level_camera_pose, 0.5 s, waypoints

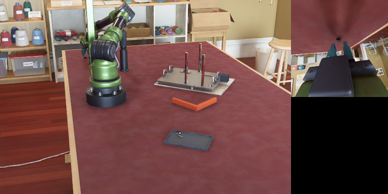R -351 578 2157, -36 77 53, -83 0 -55, 26. Camera 617, 0 37 93, 100 1 0
R412644789464577553417500445026

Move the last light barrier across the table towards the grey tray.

R410649793464577553417500445026
